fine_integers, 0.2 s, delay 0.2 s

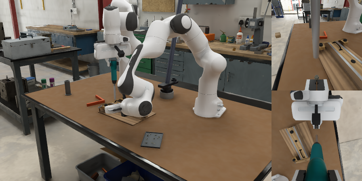R 561 79 363, 0 0 -100, 97 -26 0, 35. L 570 120 136, -25 -93 -29, -97 26 0, 2. Camera 1456 1134 686, -67 -67 -33, -70 71 -1
56111,7882,36347,-24885,-19121,12,3464,57021,12009,13632,11950,-15568,8910,185

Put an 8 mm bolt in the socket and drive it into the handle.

56103,7889,36437,-24882,-19124,13,21,56855,11376,13712,11895,-15515,8960,542
